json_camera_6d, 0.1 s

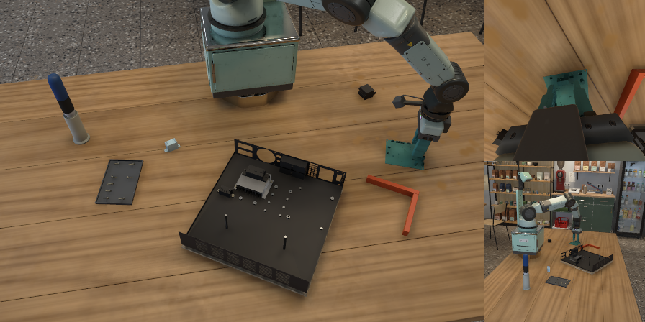R 480 -39 1139, 1 64 77, -25 74 -62, 35. Camera 892, -2 -64 -76
{"arm": {"position": [0.480, -0.039, 1.139], "rotation": [0.968, 0.183, -0.171, -0.250, 0.744, -0.619], "gripper": 0.035}}

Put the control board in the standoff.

{"arm": {"position": [0.481, -0.032, 1.147], "rotation": [0.968, 0.183, -0.172, -0.250, 0.744, -0.619], "gripper": 0.035}}
